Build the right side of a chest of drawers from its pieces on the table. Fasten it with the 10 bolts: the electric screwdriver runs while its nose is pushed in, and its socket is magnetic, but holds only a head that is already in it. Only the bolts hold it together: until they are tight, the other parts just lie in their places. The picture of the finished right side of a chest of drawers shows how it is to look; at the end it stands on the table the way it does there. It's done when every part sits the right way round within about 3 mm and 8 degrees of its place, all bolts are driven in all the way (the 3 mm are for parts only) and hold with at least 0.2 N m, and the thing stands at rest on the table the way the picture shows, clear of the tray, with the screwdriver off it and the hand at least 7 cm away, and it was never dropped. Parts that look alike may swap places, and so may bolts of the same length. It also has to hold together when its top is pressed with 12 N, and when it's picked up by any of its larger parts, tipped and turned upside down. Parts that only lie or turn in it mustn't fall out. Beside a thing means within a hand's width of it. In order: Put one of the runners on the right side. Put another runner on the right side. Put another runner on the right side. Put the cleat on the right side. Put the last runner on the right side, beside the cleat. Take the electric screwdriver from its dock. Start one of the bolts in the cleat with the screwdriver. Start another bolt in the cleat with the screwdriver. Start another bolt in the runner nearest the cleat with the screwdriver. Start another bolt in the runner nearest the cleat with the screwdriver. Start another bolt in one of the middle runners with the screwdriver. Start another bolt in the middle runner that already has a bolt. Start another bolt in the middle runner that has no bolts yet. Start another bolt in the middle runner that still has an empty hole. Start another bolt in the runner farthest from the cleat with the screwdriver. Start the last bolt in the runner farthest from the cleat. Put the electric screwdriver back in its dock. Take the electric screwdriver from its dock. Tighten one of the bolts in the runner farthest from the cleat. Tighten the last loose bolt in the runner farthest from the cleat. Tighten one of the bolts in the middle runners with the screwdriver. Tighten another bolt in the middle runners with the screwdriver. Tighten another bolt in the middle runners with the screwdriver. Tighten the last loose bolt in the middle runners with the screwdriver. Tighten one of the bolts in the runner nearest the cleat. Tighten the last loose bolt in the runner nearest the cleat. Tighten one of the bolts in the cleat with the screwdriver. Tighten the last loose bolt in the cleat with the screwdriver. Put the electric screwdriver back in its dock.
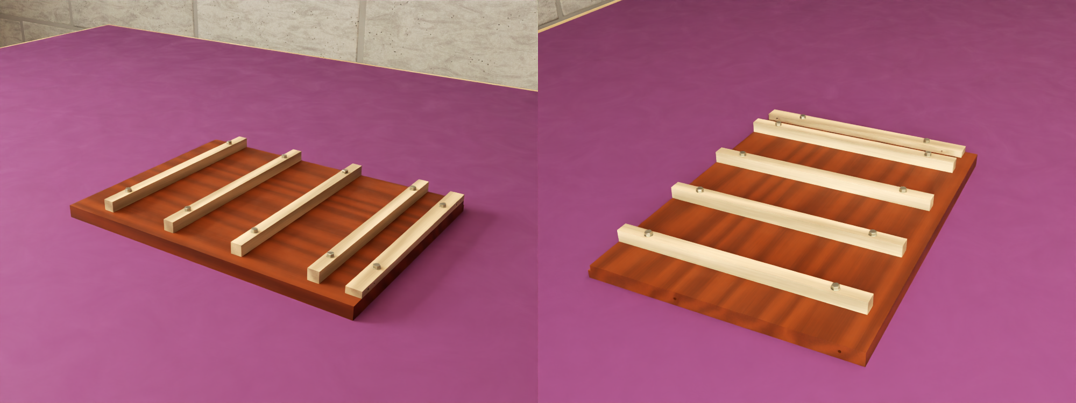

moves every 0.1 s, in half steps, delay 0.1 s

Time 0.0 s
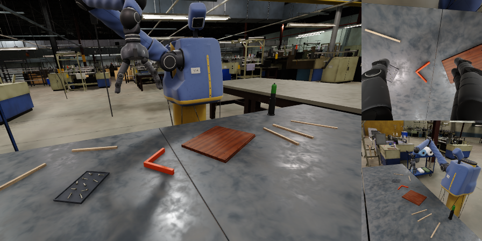C519 R453522440500600500595500532153t500408677i515590678m485590678e380409519

R501496503
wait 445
R501498503
R499500497500504500500
R495502483500510500500
R487506466500520500500
R479512448500530500500
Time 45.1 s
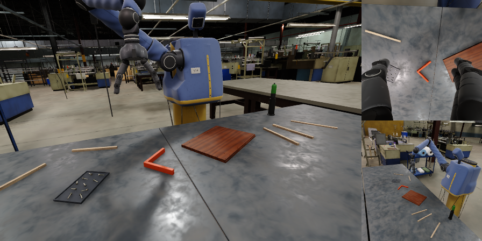C519 R451523436500600501597500525153t500408677i515590678m485590678e381410516

R471518434500538500500
R463524427500544500500
R459526426498546499500
R455526431497544501500
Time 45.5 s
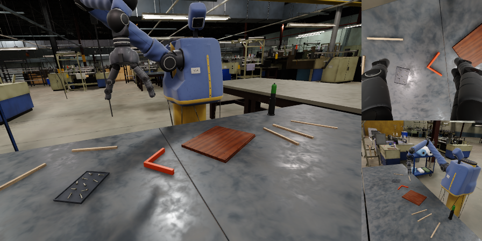C519 R445528423501600502600499499153t500408677i515590678m485590678e383412510

R456524439497540503500
R465518451499532504500
R476512468497522501500
R488504485497512501500
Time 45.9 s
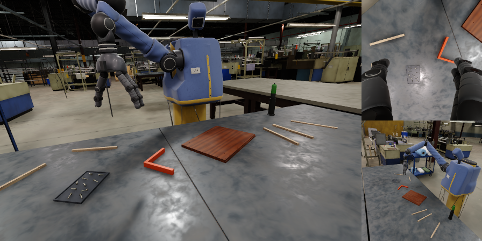C519 R436533409500600502596500471153t500408677i515590678m485590678e384417502

hold
hold
hold
hold
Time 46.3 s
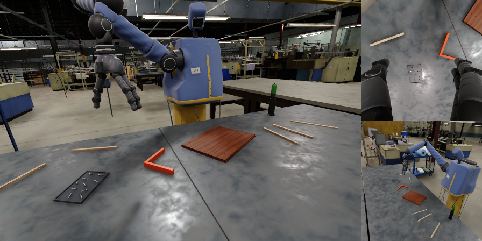C519 R435534409500600501595501469153t500408677i515590678m485590678e384417502

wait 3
R503498503
R505498504
R507500505
R505498504
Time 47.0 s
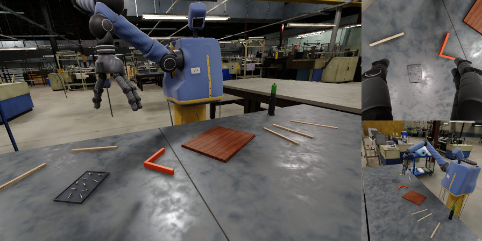C519 R436534409500600501595501469153t500408677i515590678m485590678e384417502

hold
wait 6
R497498501
R496500501
hold
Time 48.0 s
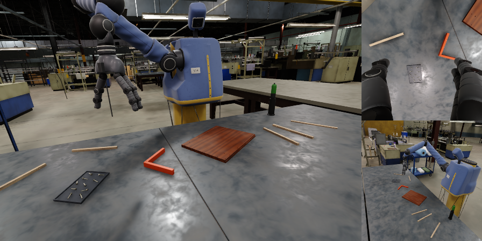C519 R436534409500600501595501469153t500408677i515590678m485590678e384417502

hold
hold
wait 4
Re504496495
hold
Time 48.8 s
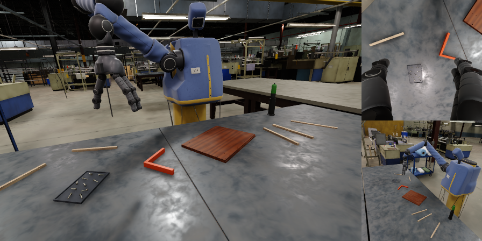C519 R435535409500600501595500469153t500408677i515590678m485590678e384417502

hold
Re495498490
R501498503
R501498503e497490486
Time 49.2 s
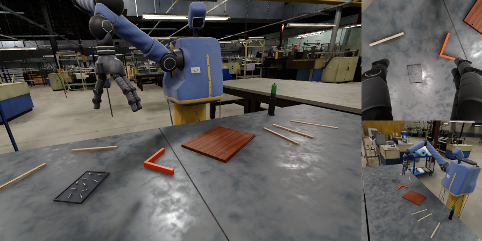C519 R435535409500600501595501469153t500408677i515590678m485590678e384416502

hold
Re495486485
Re495488485
Re493482483
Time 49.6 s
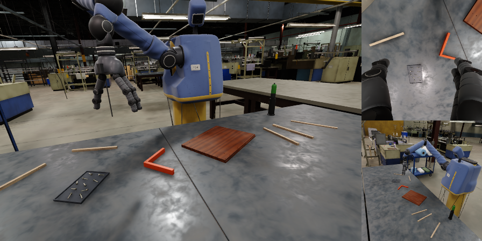C519 R435535409500600501595501469153t500408677i515590678m485590678e384411499

Re493488483
Re495488485
R501498503e495486483
Re495484483
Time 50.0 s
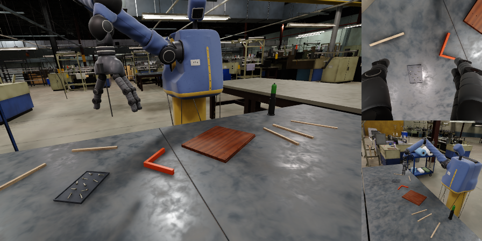C519 R435535409500600501595501469153t500408677i515590678m485590678e383407497

Re496482482
Re496482482
Re498480482
Re498480482
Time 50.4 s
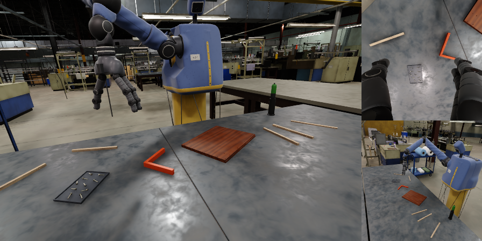C519 R435535409499600501595501469153t500408677i515590678m485590678e383404494

Re496482482
Re497480480
Re499480480
Re499478480
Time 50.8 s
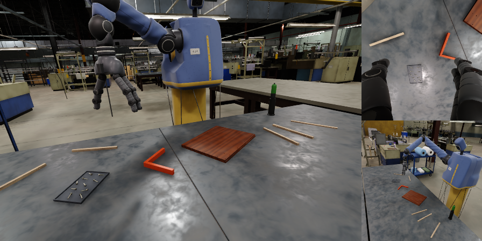C519 R435535409499600501595501469153t500408677i515590678m485590678e383398491

Re499478478
Re501480479
Re501480479
Re501480479
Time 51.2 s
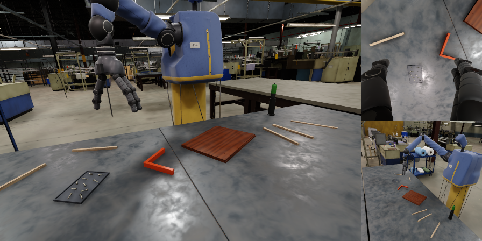C519 R435535409499600501595501469153t500408677i515590678m485590678e383392488

Re501480479
Re501482479
Re502482482
Re502484482
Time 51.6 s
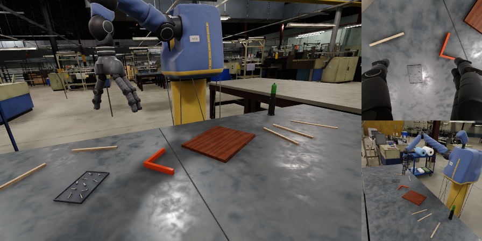C519 R435535409499600501595501469153t500408677i515590678m485590678e384386483

Re502484482
Re502486482
hold
R501494503e503488486
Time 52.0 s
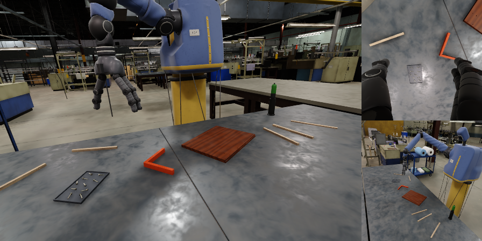C519 R435535409499600501595501469153t500408677i515590678m485590678e385382480

Re505486485
hold
Re504494484
hold
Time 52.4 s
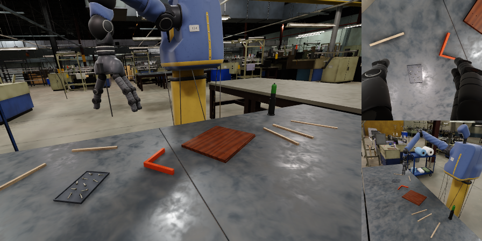C519 R436535409500600501595501469153t500408677i515590678m485590678e386379478

Re505490487
hold
hold
Re503500491
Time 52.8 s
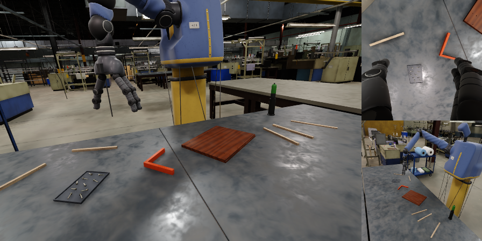C519 R435535408500600501595501469153t500408677i515590678m485590678e386377477

hold
hold
hold
hold
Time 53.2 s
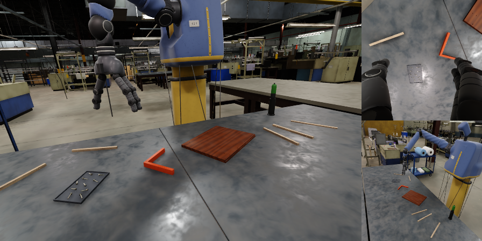C519 R435535409500600501595501469153t500408677i515590678m485590678e387376476

hold
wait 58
R499494502
R495492502
R491492501
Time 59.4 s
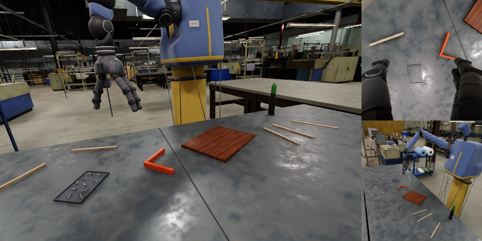C519 R435534409500600501595501469153t500408677i515590678m485590678e386376476

R490492498497502501500
R488490498
R484490498499502502500
R480488497499502502500
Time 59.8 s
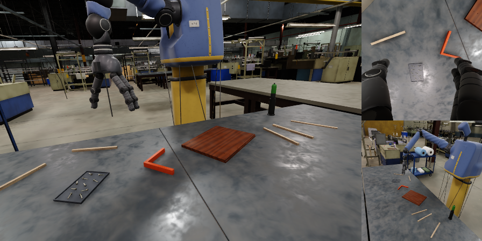C519 R433533408499600500595501469153t500408677i515590678m485590678e385375478

R478486496497502503500
R474484495497502503500
R472484494497502503500
R468484495497504501500e491498507
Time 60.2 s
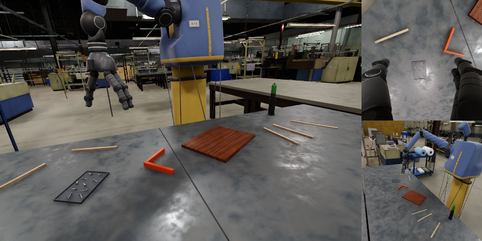C519 R428531406498600498594501467153t500408677i515590678m485590678e383375480

R466482494497504503500
R462480495497504503500
R461482496497504503500
R457480495495504502500
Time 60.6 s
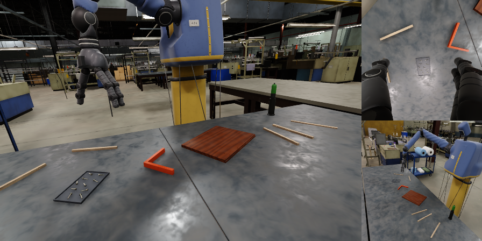C519 R421528405496600496594502465153t500408677i515590678m485590678e380373483

R457478495495504502500
R455478494497506503500e488498515
R452478498497506503500
R452478498497506503500
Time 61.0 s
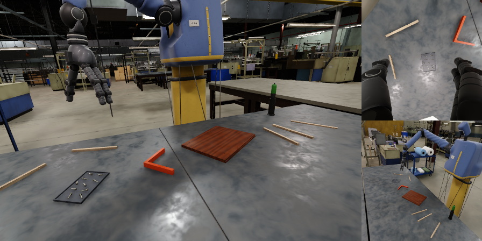C519 R410524403495600494592502461153t500408677i515590678m485590678e375373490

R449480501497506503500
R447480500496504505500
R446480502496504505500
R446478502497506503500e484502520
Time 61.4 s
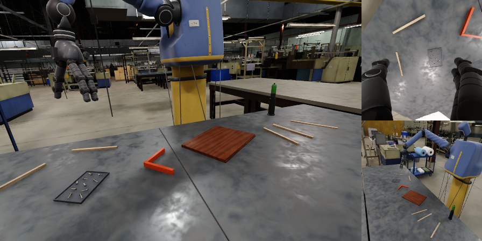C519 R399521402493599491591503458153t500408677i515590678m485590678e370373495

R445480506497508503500
R445482506497506503500
R444484507497506503500
R443486509497506503500
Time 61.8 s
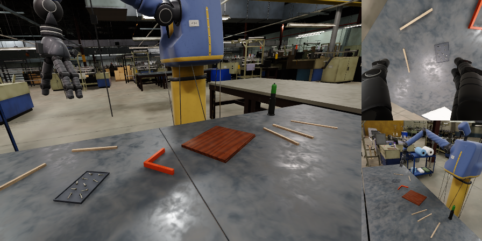C519 R387517402491599489589503454153t500408677i515590678m485590678e365374502

R443488511497506501500
R445488512497506501500
R447490513497506501500
R448492515499506502500e482522519
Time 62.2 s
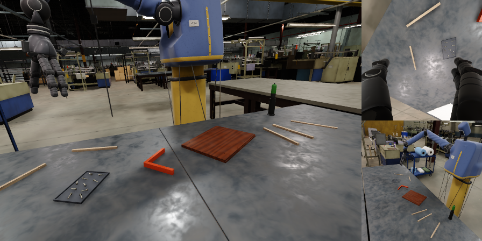C519 R375516404490599488587502450153t500408677i515590678m485590678e360376509

R447496517499508502500
R449498518499506502500e480526520
R451498516499506502500
R453502519499506502500e480532520
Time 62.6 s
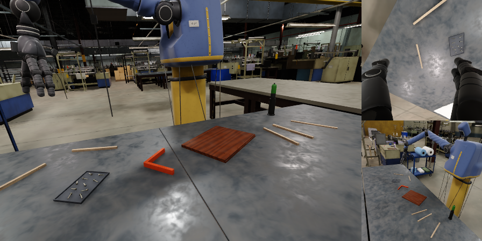C519 R364515406489599488584502447153t500408677i515590678m485590678e357378513

R456504520499506502500e479538522
R458508521500504500500e480540520
R461508520500504500500e481538517
R463512519501504498500e482540515
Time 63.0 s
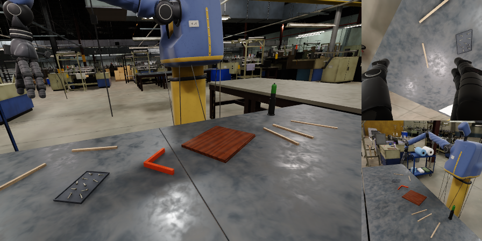C519 R354517410489599488582502443153t500408677i515590678m485590678e352385520

R468514518501504498500e482544515
R470518519501504498500e483548513
R474518518e485550512
R477520517501502498500e486552510
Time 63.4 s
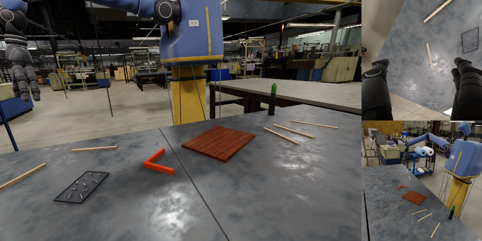C519 R347521412491599488581501441153t500408677i515590678m485590678e349389523

R481522517503502499500e487552508
R484522515503502499500e488554504
R486526514503502499500e490556505
R491526512e492558504
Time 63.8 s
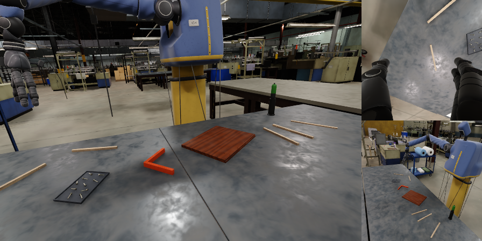C519 R342527415492599490580500440153t500408677i515590678m485590678e346399526

R494524511501500498500e493554502
R497524509501500496500
R498524506501498496500e496554492
R502528505503498497500
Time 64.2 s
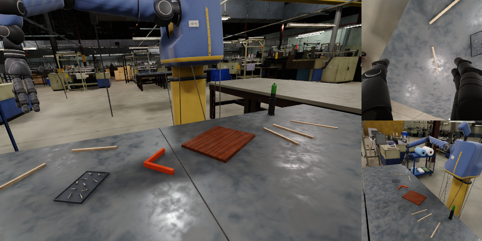C519 R341532417494599491580499440153t500408677i515590678m485590678e345404527

R506526500
R508526503503498499500e502554488
R511524500503496497500
R514522497503496497500
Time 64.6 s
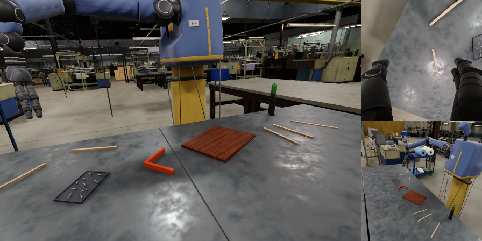C519 R342539417497600493581498441153t500408677i515590678m485590678e345415525

R513518494503496499500
R517522493501496498500
R517520493501496498500e508542477
R518518492503496497500
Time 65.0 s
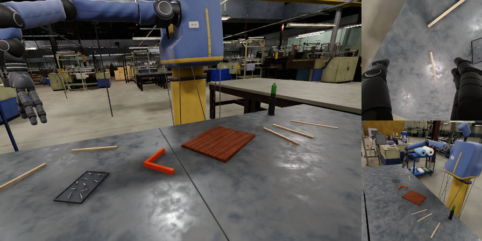C519 R344544415499600494582498443153t500408677i515590678m485590678e346421523

R521516489503496499500e512542472
R523518489503494499500
R523510483501494498500e515532471
R528516482501492498500
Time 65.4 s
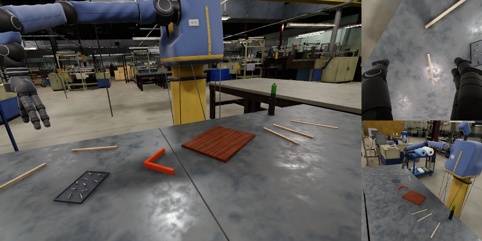C519 R347547413500600496584498446153t500408677i515590678m485590678e347425520

R521508482500494500500e515528471
R524508485502494501500
R523502483502494501500e516526468
R523504483503494499500
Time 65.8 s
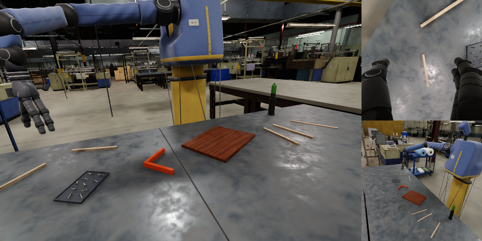C519 R352551409502600497586497450153t500408677i515590678m485590678e350430515

R525498479501494498500
R525494479500492500500e519514466
R523500483502494501500
R522496480500494500500
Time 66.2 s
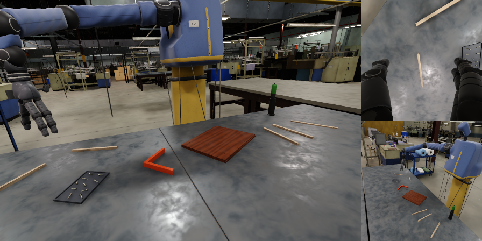C519 R357552405502600499589497454153t500408677i515590678m485590678e352433510

R522496480500494500500e520514469
R519492483500494500500
R521492482502494501500
R519494483501494503500e518510468
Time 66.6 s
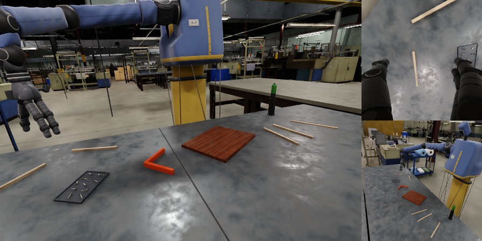C519 R361552400503600499591497458153t500408677i515590678m485590678e355434505

R517492483499494502500
R517484483499494502500
R519480483
R517492487502496501500e522506470
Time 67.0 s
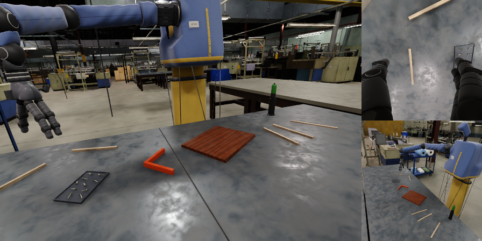C519 R365550396501600500593499462153t500408677i515590678m485590678e358435500

R516490486500494500500
R512488485499494502500
R510490489
R513490488499498502500e518502475
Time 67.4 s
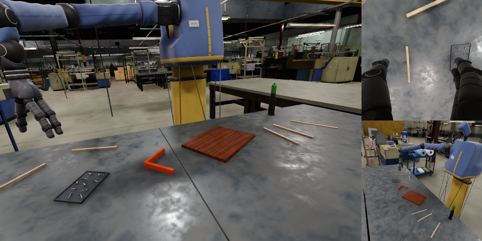C519 R368549392501600500594499465153t500408677i515590678m485590678e360435497

R512488490500496500500
R510488491500496500500
R508490495499498502500
R506490494499498502500
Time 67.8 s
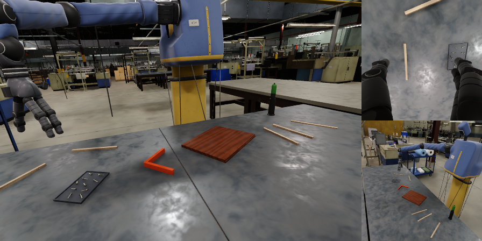C519 R369548390501600500595499467153t500408677i515590678m485590678e362434495

R506490496
R506492496500498500500
R508492496
Re512500483
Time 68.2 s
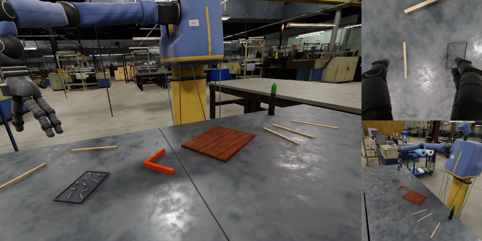C519 R370547388500600500595500469153t500408677i515590678m485590678e363435493

R504494499
R504494501499498502500
hold
R501494503500500500500
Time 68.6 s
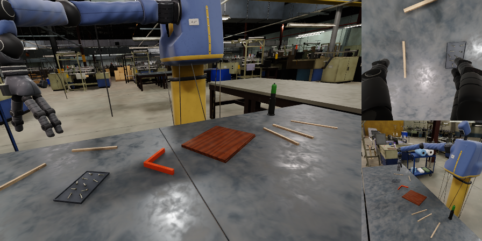C519 R371547387500600500595501470153t500408677i515590678m485590678e364434493

hold
R501496503
hold
hold
hold
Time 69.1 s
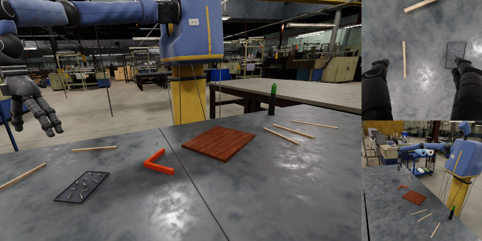C519 R371546387500600500595500469153t500408677i515590678m485590678e364434493

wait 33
R501496503t500504500i500496500m500496500
R496498501t500512500i500488500m500488500
R486502497
R472514494t500510499i500490499m500490499
R460528492t500507499i500489499m500489499
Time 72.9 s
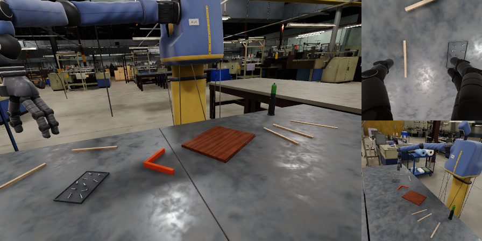C519 R368548386500600501595500469134t500421677i515577678m485577678e365435491

R449546488t500507500i500489500m500489500
R442560485t500506500i500488500m500488500
R440568483t500507500i500487500m500487500
R443570481t500507500i500488500m500488500
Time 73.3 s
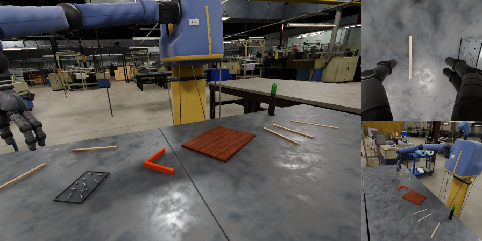C519 R356560383501600501595500469111t500429677i515563678m485563678e371441485

R449572483t500508500i500488500m500488500
R455570490t500508500i500488500m500488500
R466566494t500509500i500488495m500488495
R475564497t500510500i500488490m500488490e610562425
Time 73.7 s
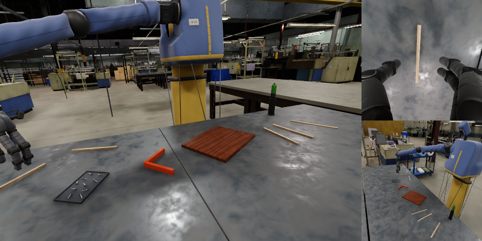C519 R346576379501600501595499469086t500439677i515547677m485547677e384451474

R487554500t500510500i500486483m500486483e616560427
R496538499t500509500i500489487m500489487e601554443
R501528503t500512492i500490492m500490492
R505524508t500512488i500490498m500490498e539536486
